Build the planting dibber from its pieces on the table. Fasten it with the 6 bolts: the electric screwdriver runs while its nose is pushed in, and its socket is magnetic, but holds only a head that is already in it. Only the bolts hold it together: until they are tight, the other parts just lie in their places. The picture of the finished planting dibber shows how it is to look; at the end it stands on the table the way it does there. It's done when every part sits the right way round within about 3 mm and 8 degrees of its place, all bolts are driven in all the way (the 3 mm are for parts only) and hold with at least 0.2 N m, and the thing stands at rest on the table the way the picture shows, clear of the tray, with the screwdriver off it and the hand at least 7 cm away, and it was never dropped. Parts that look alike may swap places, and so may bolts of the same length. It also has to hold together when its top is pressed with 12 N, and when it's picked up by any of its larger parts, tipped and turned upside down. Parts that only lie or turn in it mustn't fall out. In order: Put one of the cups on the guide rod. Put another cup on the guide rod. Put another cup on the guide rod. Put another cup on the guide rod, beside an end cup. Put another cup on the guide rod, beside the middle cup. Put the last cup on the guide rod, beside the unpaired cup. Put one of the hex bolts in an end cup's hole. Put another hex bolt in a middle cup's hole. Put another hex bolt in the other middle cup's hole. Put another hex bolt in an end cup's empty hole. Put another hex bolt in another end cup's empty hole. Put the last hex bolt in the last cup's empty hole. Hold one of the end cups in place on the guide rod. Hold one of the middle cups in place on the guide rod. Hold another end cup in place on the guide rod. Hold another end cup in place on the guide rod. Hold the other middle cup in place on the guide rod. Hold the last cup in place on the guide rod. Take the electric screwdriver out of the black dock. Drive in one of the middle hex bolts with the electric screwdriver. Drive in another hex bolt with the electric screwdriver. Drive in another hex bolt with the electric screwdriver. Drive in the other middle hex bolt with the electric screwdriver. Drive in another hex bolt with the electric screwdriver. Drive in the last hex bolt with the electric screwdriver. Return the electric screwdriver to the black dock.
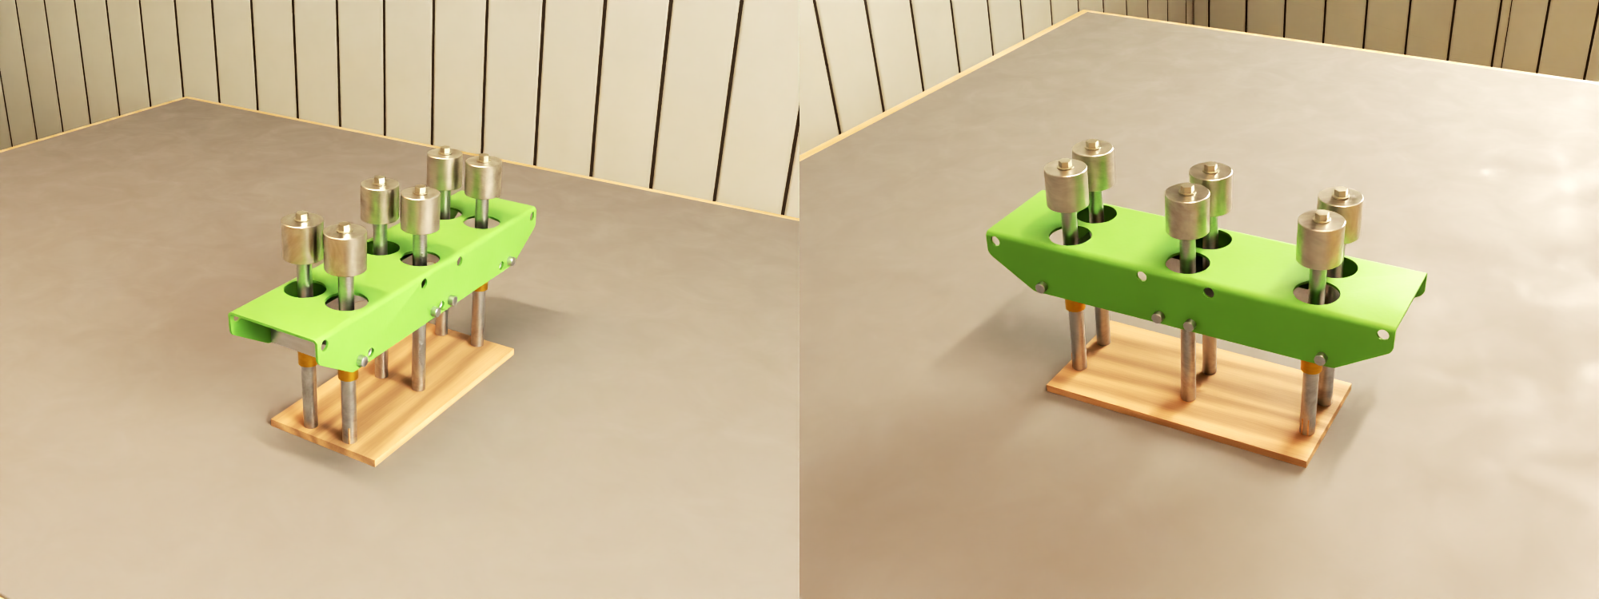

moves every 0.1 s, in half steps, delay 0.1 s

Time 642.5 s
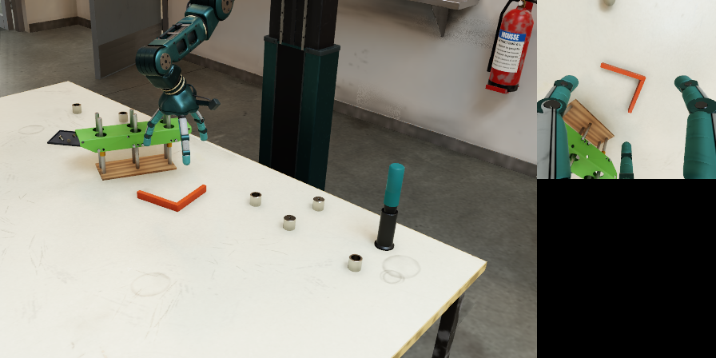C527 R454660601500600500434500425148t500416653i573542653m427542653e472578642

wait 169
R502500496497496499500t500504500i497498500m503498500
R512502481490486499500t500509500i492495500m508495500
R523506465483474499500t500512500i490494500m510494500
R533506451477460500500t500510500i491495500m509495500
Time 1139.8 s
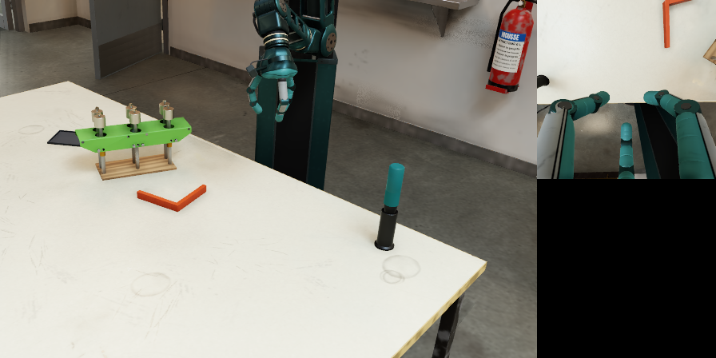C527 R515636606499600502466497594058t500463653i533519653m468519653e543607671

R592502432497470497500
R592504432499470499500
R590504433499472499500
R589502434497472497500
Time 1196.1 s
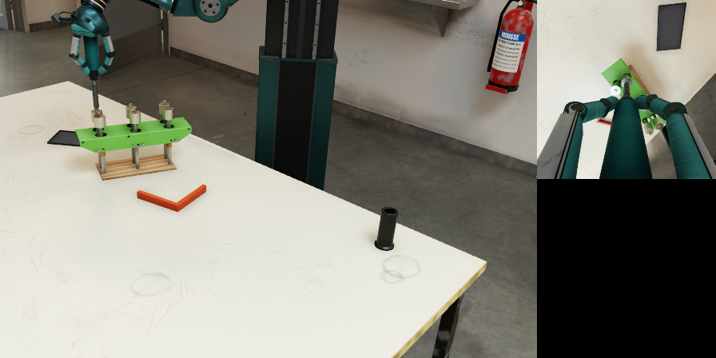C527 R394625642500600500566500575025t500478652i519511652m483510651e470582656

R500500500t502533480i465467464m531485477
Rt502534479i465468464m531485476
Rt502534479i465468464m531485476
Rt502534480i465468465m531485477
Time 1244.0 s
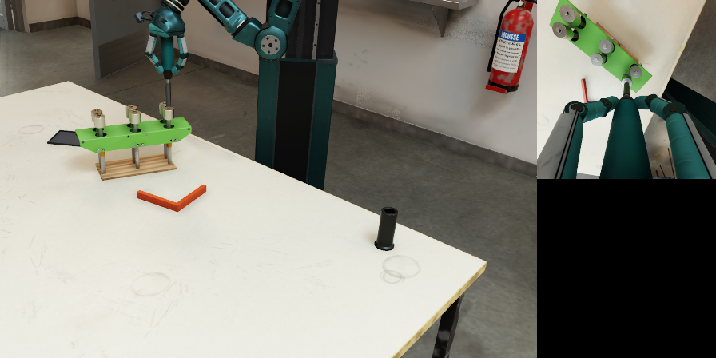C527 R441626653499600500583501555025t500478652i519511652m483510652e511606658

R500498500t502533479i465467464m533489477
Rt502533479i465467464m533489477
Rt502534479i465467464m533489477
Rt502534479i465467464m533489477
Rt502534479i465467464m533489477
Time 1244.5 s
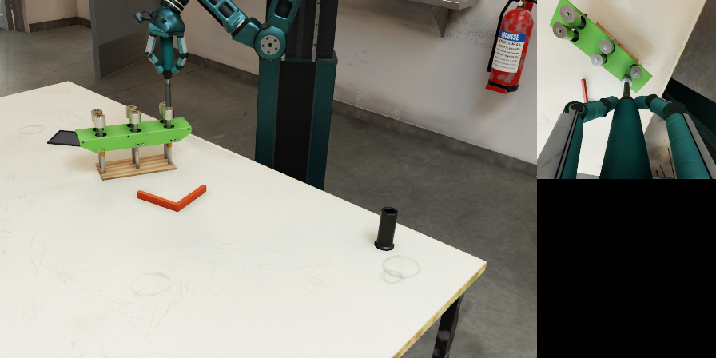C527 R441626653499600500583501555025t500478652i519511652m483510652e510606658

Rt502534479i465467464m533489477
Rt502534479i465467464m533489477
R501504499t502534479i465467464m533489477
R500506500t502534479i465467464m533489477
R500510500t502534479i465467464m533489477
R500510500t502534479i465467464m533489477
Rt502534479i465467464m533489477
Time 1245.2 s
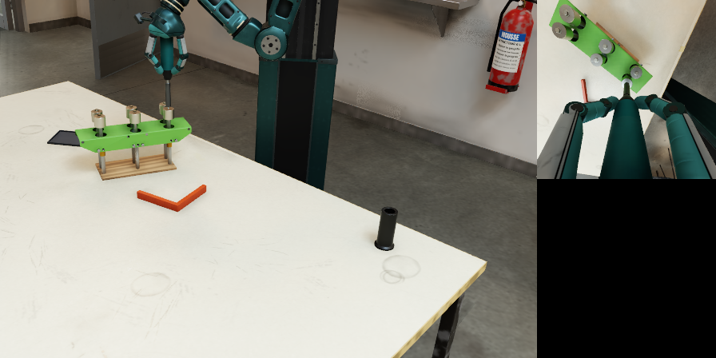C527 R441627653499600500583501555025t500478652i519511652m483510652e511606658

Rt502534479i465467464m533489477
R500508500t502534479i465467464m533489477
Rt502534479i465467464m533489477
Rt502534479i465467464m533489477
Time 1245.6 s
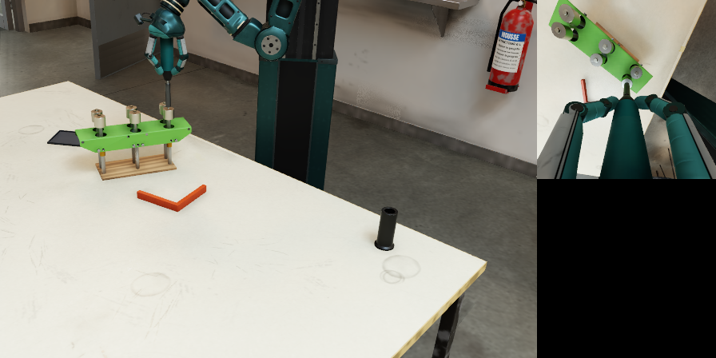C527 R441627653499600500583501555025t500478652i519511652m483510652e511606658

Rt502534479i465467464m533489477
R500508500t502534479i465467464m533489477
Rt502534479i465467464m533489477
Rt502534479i465467464m533489477
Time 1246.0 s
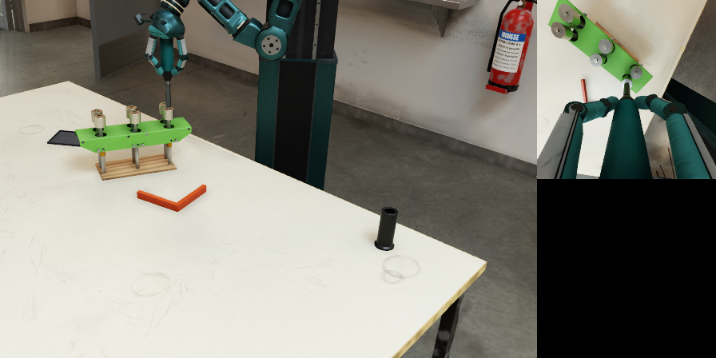C527 R441627653499600500583501555025t500478652i519511652m483510652e511606658

Rt502534479i465467464m533489477
R503508500t502534479i465467464m533489477
Rt502534479i465467464m533489477
Rt502533479i465467464m533489477
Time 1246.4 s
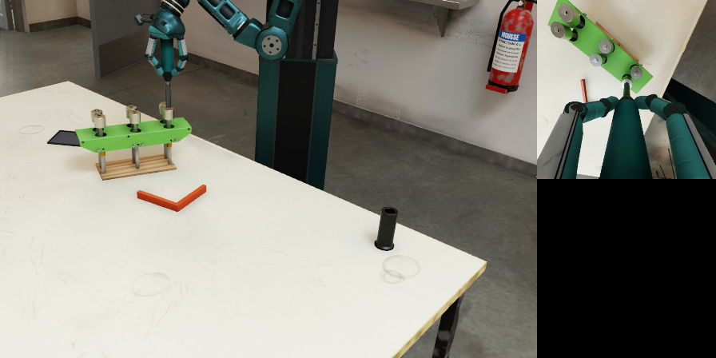C527 R441627653499600500583501555025t500478652i519511652m483510652e511606658

R501506499t502533479i465467464m533489477
Rt502534479i465467464m533489477
R501508499t502534479i465467464m533489477
R500508500t502534479i465467464m533489477
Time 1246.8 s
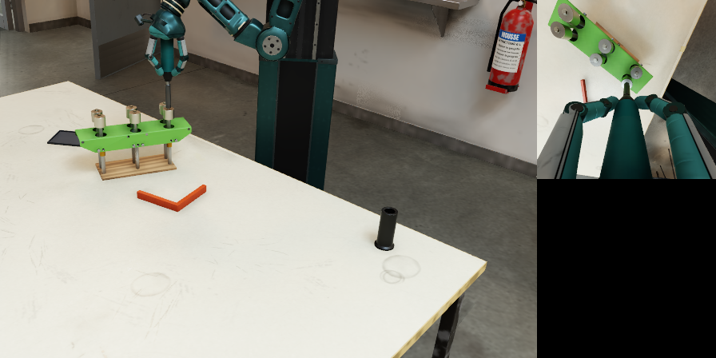C527 R441627653499600500583501555025t500478652i519511652m483510652e512606658

R500508500t502534479i465467464m533489477
Rt502534479i465467464m533489477
Rt502534479i465467464m533489477
R500508500t502534479i465467464m533489477
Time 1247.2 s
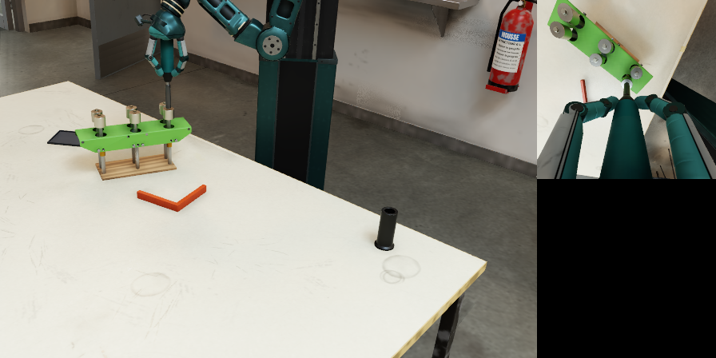C527 R441628653499600500583501555025t500478652i519511652m483510652e512606658

Rt502534479i465467464m533489477
Rt502534479i465467464m533489477
R500508500t502534479i465467464m533489477
Rt502534479i465467464m533489477
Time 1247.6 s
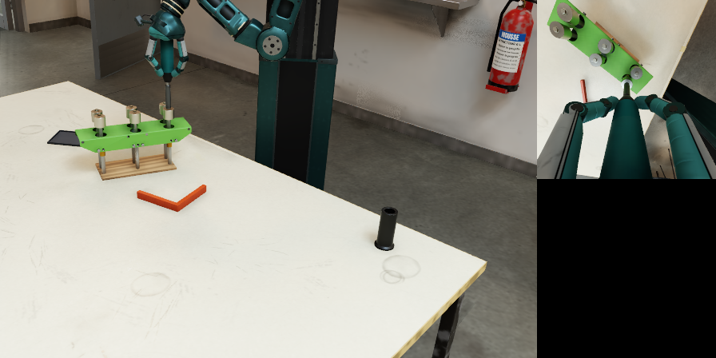C527 R441628653499600500583501555025t500478652i519511652m483510652e512606658

R501508499t502534479i465467464m533489477
Rt502533480i465467464m533489477
R501508501t502534479i465467464m533489477
R501510501t502534479i465467464m533489477
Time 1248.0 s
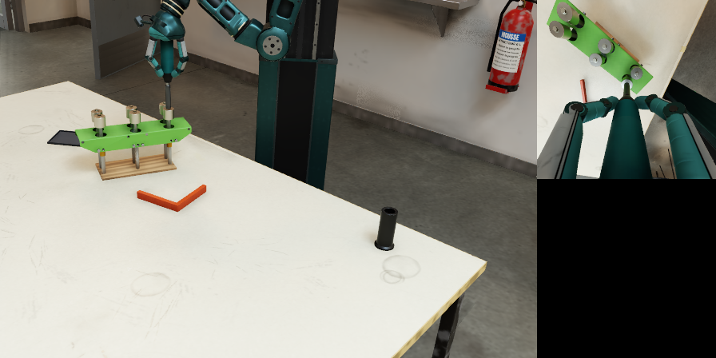C527 R441628653499600500583501555025t500478652i519511652m483510652e512606658

Rt502534479i465467464m533489477
Rt502534479i465467464m533489477
Rt502533479i465467464m533489477
Rt502533479i465467464m533489477
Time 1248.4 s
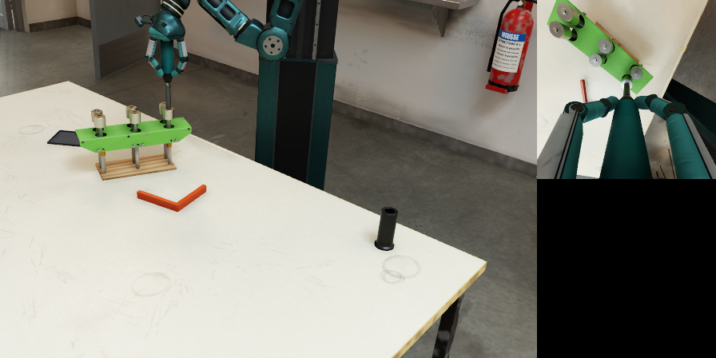C527 R441628653499600499583501555025t500478652i519511652m483510652e512606658

R501510499t502534479i465467464m533489477
Rt502534479i465467464m533489477
Rt502534479i465467464m533489477
Rt502534479i465467464m533489477
Rt502534479i465467464m533489477
Rt502534479i465467464m533489477
Rt502534479i465467464m533489477
Rt502534479i465467464m533489477
Rt502534479i465467464m533489477
Rt502534479i465467464m533489477
Rt502534479i465467464m533489477
Rt502534479i465467464m533489477
Rt502534479i465467464m533489477
Rt502534479i465467464m533489477
Rt502534479i465467464m533489477
Rt502534479i465467464m533489477
Rt502534479i465467464m533489477
Rt502534479i465467464m533489477
Rt502534479i465467464m533489477
Rt502534479i465467464m533489477
Rt502534479i465467464m533489477
Rt502534479i465467464m533489477
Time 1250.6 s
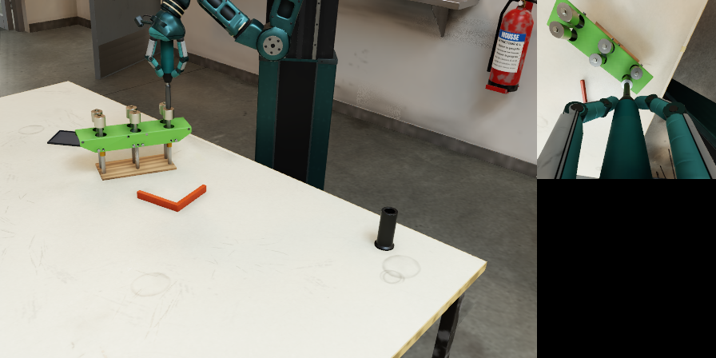C527 R441628653499600500583501555025t500478652i519511652m483510652e512606658

Rt502534479i465467464m533489477
Rt502534479i465467464m533489477
Rt502534479i465467464m533489477
Rt502534479i465467464m533489477
Rt502534479i465467464m533489477
Rt502534479i465467464m533489477
Rt502534479i465467464m533489477
Rt502534479i465467464m533489477
Rt502534479i465467464m533489477
Rt502534479i465467464m533489477
Rt502534479i465467464m533489477
Rt502534479i465467464m533489477
Rt502534479i465467464m533489477
Rt502534479i465467464m533489477
Rt502534479i465467464m533489477
Rt502534479i465467464m533489477
Rt502534479i465467464m533489477
Rt502534479i465467464m533489477
Rt502534479i465467464m533489477
Rt502534479i465467464m533489477
Rt502534479i465467464m533489477
Rt502534479i465467464m533489477
R503500500t502534479i465467464m533489477
R503476500t502534479i465467464m533489477
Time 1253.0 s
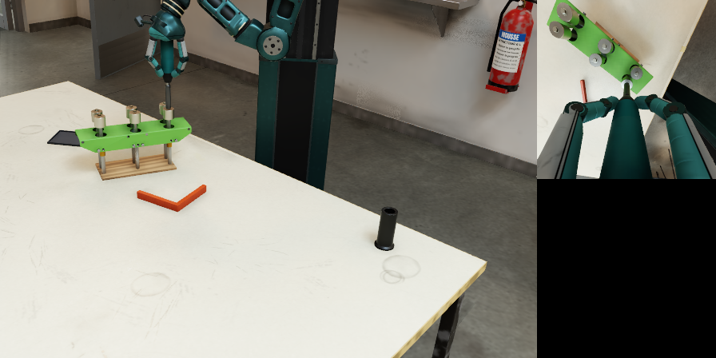C527 R441628653499600500583501555025t500478652i519511652m483510652e512606658

R502464490501496499500t502533480i465467464m533489477
R499466469500490500500t502533479i465467464m533489477
R499476442500480500500t502534479i465467464m533489477
R502488415500472500500t502534479i465467464m533489477
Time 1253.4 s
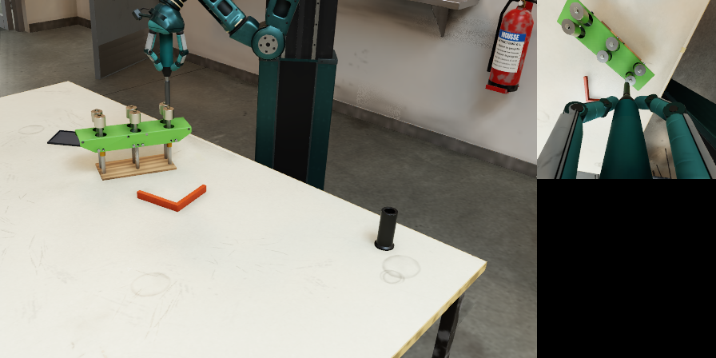C527 R441623649499600500580501559025t500478652i519511652m483510652e509606658

R506498398500468500500t502534479i465467464m533489477
R512504390500466500500t502534479i465467464m533489477
R518504388499464501500t502534479i465467464m533489477
R525502392497464500500t502534479i465467464m533489477
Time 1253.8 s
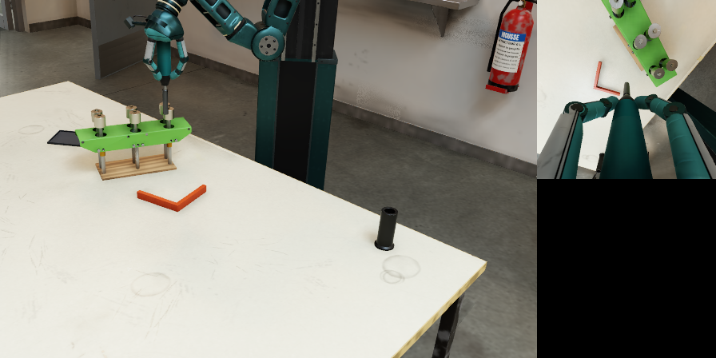C527 R443623627499600501564500577025t500478652i519511652m483510652e507605652

R530500398497466500500t502534479i465467464m533489477
R538504402499466499500t502534479i465467464m533489477
R547506405500466500500t502534479i465467464m533489477
R552508405499466501500t502534479i465467464m533489477
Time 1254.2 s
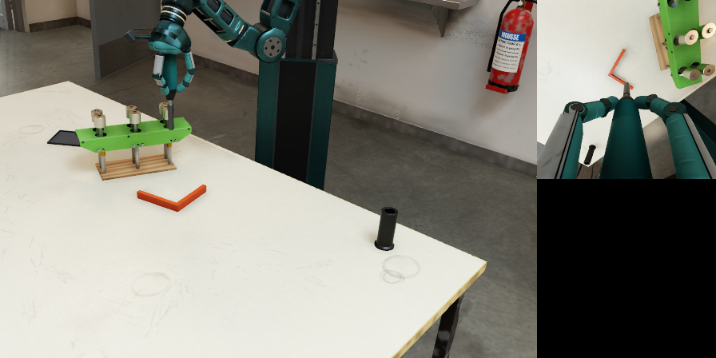C527 R450624605500600500542500591025t500478652i519511652m483510652e506604645

R556506407497468500500t502534479i465467464m533489477
R562506410499468499500t502534479i465467464m533489477
R564506416497468500500t502534479i465467464m533489477
R571506421497468500500t502534479i465467464m533489477
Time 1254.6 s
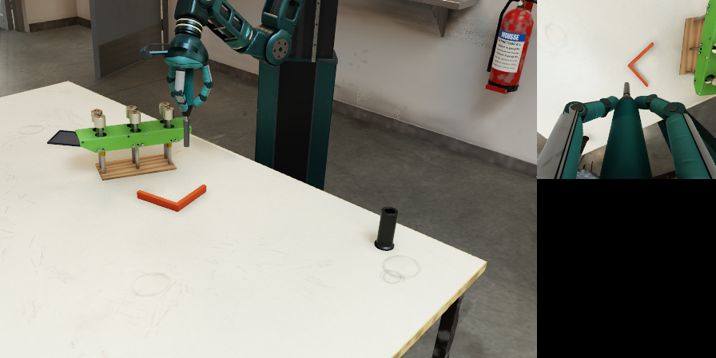C527 R463626585500600500519500598025t500478652i519511652m483510652e509603639

R577508427499468499500t502534479i465467464m533489477
R582508433499468499500t502534479i465467464m533489477
R586510437499468499500t502534479i465467464m533489477
R590510441499468499500t502534479i465467464m533489477
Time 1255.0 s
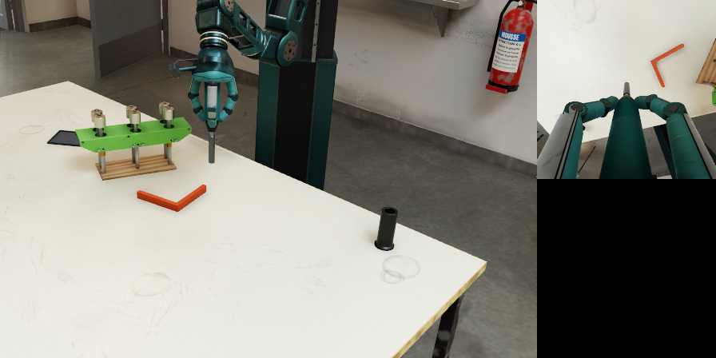C527 R480628569500600500495500600025t500478652i519511652m483510652e513603633

R592510444499468499500t502534479i465467464m533489477
R595510450497468500500t502534479i465467464m533489477
R596510457499470501500t502534479i465467464m533489477
R598510463500470500500t502534479i465467464m533489477
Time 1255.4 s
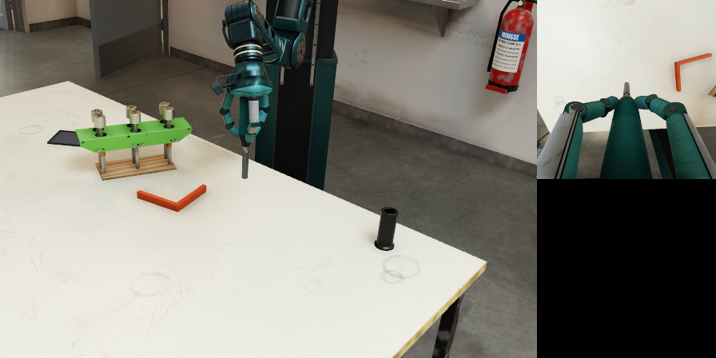C527 R500631558500600500471500596025t500478652i519511652m483510652e518603629

R600510468499470499500t502534479i465467464m533489477
R604510472499470499500t502534479i465467464m533489477
R605512479499470499500t502534479i465467464m533489477
R607510485499470499500t502534479i465467464m533489477
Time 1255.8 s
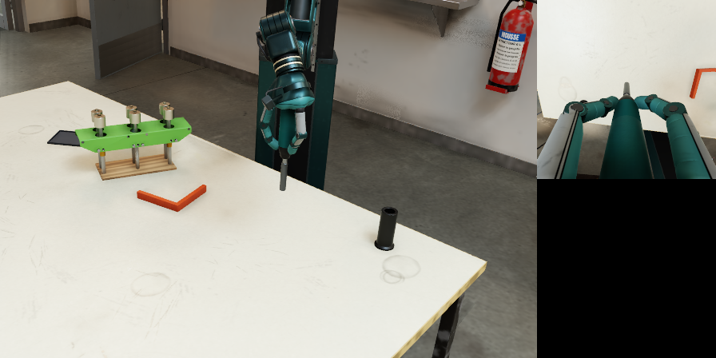C527 R522634551499600500451500587025t500478652i519511652m483510652e525603626

R608512492500470497500t502534479i465467464m533489477
R611510498499470499500t502534479i465467464m533490477
R610512504500470500500t502534479i465467464m533490477
R608512511500470500500t502534479i465467464m533490477
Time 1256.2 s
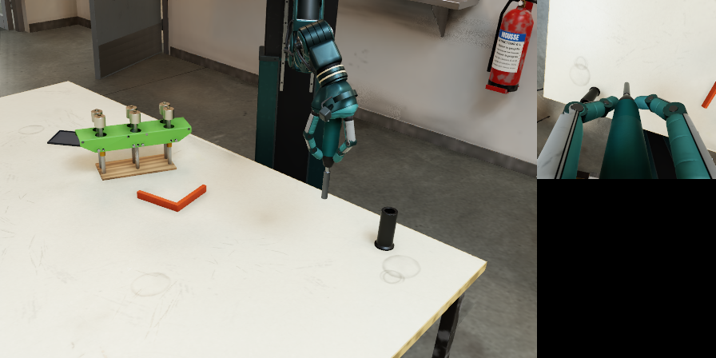C527 R545637550500600500432500574025t500478652i519511652m483510652e532602625

R605514516500470497500t502534479i465467464m533490477
R601516523500472497500t502534479i465467464m533490477
R596516527499472499500t502534479i465467464m533490477
R593516530499472499500t502534479i465467464m533490477
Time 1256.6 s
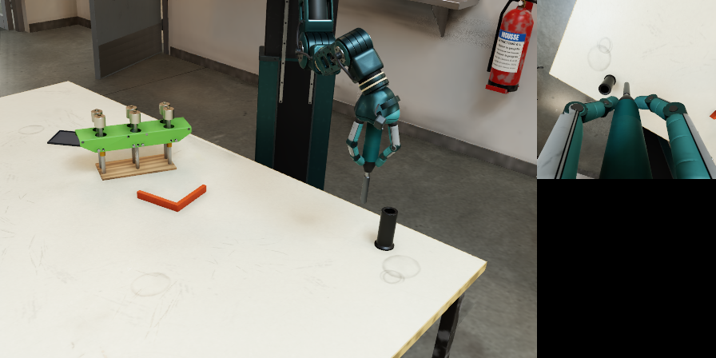C527 R568640553500600500418500557025t500478652i519511652m483510651e538602625

R579524529500476500500t502534479i465467464m533490477
R549538518500486500500t502534479i465467464m533490477
R521552508t502534479i465467464m533490477
R505562503500498497500t502534479i465467464m533490477
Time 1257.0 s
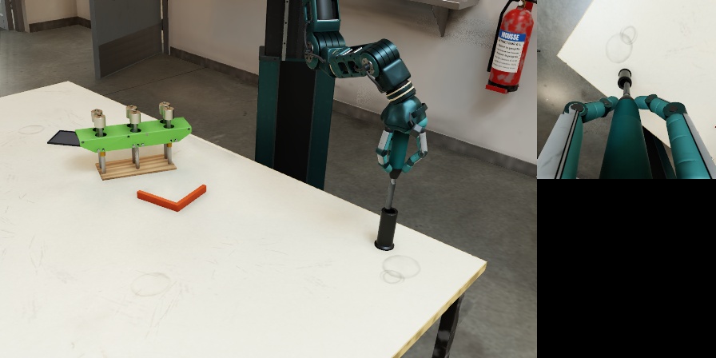C527 R582648558499600500411499545025t500478652i519511652m483510651e543602626

R500562500t502534479i465467464m533490477
R497560500t502534479i465467464m533490477
R499552501t502534479i465467464m533490477
R499542501t502534479i465467464m533490477
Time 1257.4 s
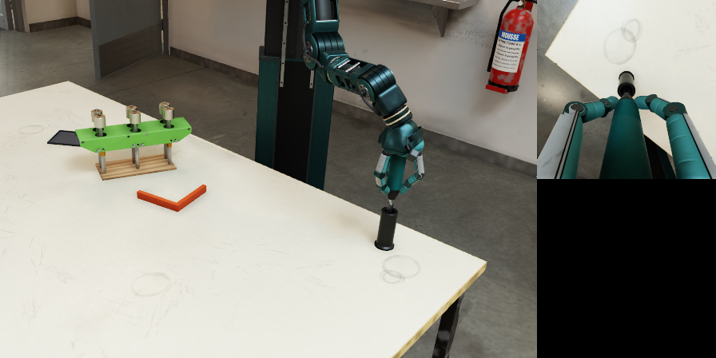C527 R582661558500600500410500544025t500478652i519511652m483510651e543603628

R501526501t502534479i465467464m533490477
R500508500t502534479i465467464m533490477
Rt502534479i465467464m533490477
Rt502534479i465467464m533490477
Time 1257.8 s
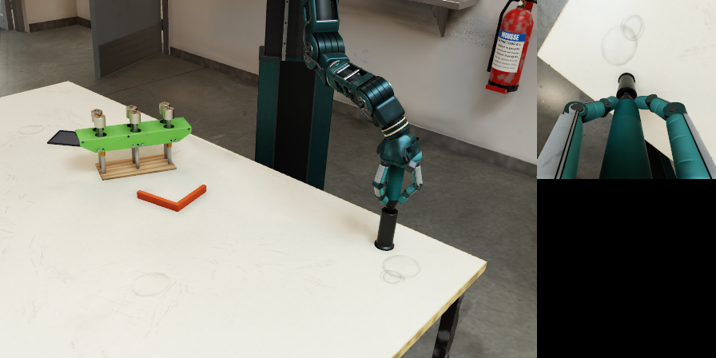C527 R582666558500600500410500544025t500478652i519511652m483510651e543603628

R500498500t502534479i465467464m533490477
Rt502534479i465467464m533490477
Rt502534479i465467464m533490477
Rt502534479i465467464m533490477
Rt502534479i465467464m533490477
Rt502534479i465467464m533490477
Rt502534479i465467464m533490477
Rt502534479i465467464m533490477
Rt502534479i465467464m533490477
Rt502534479i465467464m533490477
Rt502534479i465467464m533490477
R500500500t502534479i465467464m533490477
R500502500t502534479i465467464m533490477
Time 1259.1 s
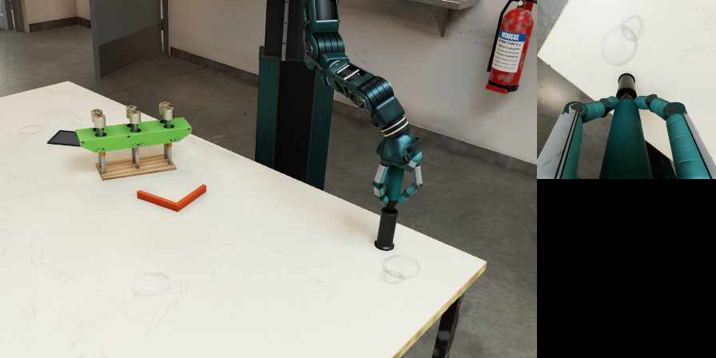C527 R582666558500600500410500544025t500478652i519511652m483510651e543603628

Rt502534479i465467464m533490477
R500500500t502534479i465467464m533490477
R500504500t502534479i465467464m533490477
R500506500t502534479i465467464m533490477
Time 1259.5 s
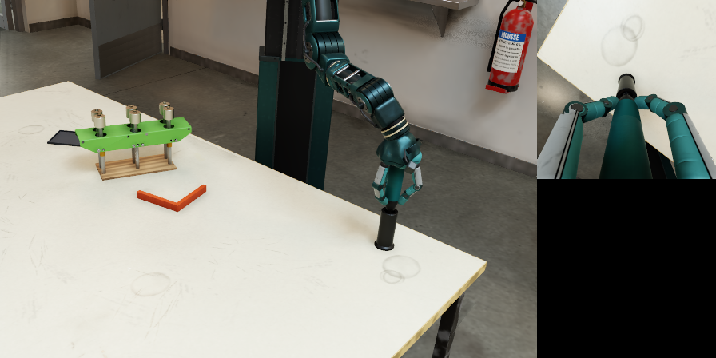C527 R582667558500600500410500544025t500478652i519511652m483510651e543603628

R500506500t502534479i465467464m533490477
R500506500t502534479i465467464m533490477
R500508500t502534479i465467464m533490477
R500508500t502534479i465467464m533490477
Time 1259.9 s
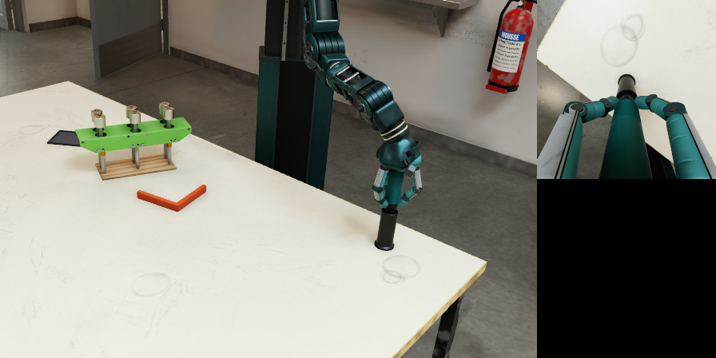C527 R582669558500600500410500544025t500478652i519511652m483510651e543603627

Rt502534479i465467464m533490477
Rt502534479i465467464m533490477
Rt502534479i465467464m533490477
Rt502534479i465467464m533490477
Rt502534479i465467464m533490477
Rt502534479i465467464m533490477
Rt502534479i465467464m533490477
Rt502534479i465467464m533490477
Rt502534479i465467464m533490477
Rt502534479i465467464m533490477
Rt502534479i465467464m533490477
R501500501t502531482i464470466m530487480
Rt501515493i483483489m515495493
R501496501t500499500i500500501m500500501
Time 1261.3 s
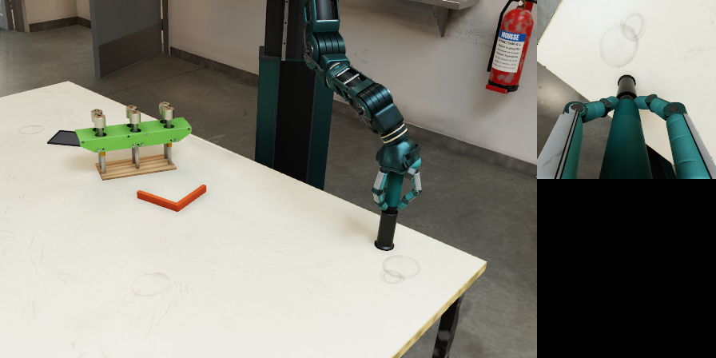C527 R582670558500600500410500544025t500478652i519511652m483510651e543603627

R503478500t500499500i501500500m499500500
R503450500t500499499i501501499m499501499
R500426500t500499499i501500499m499501499
R497412500t500498499i502501499m497502499
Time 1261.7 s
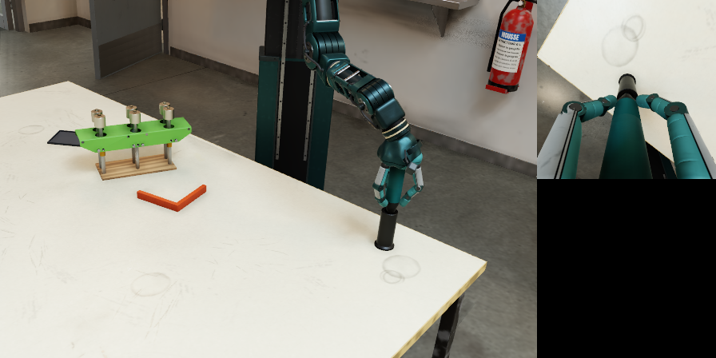C527 R583666558500600500410500544032t500475653i522513654m481511652e543603628

R496412498t500491500i507504499m491505500
R497416497t500486500i511506499m488507500
R499436499t500490500i509505500
R500458500t500496500i505503500
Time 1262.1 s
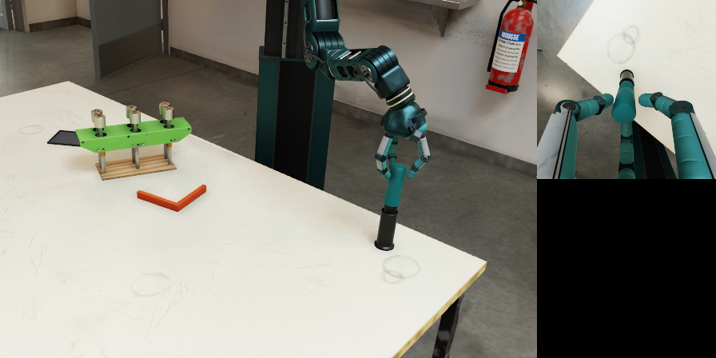C527 R582647558501600499410501544047t500467653i527516652m474515652e543602627

R500478500
hold
R500498500
hold
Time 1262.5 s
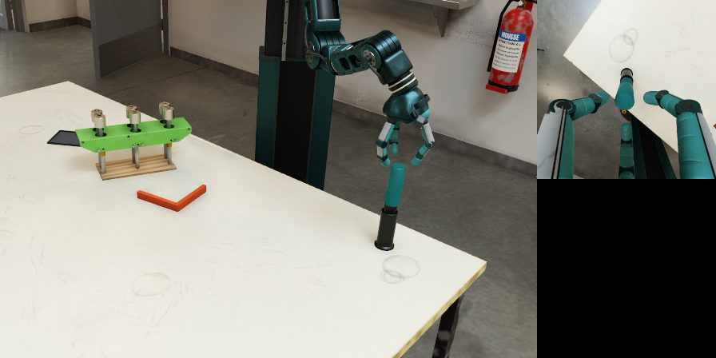C527 R582641558500600500410500544058t500462653i532519652m468519652e544602625

hold
hold
hold
hold
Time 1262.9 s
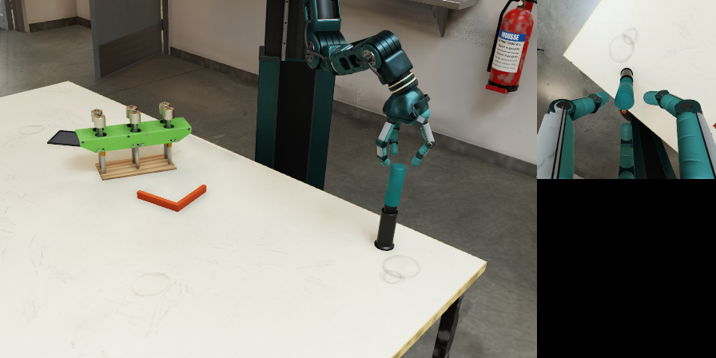C527 R582641558500600500410500544058t500462653i532519652m468519652e544602625

hold
hold
hold
hold
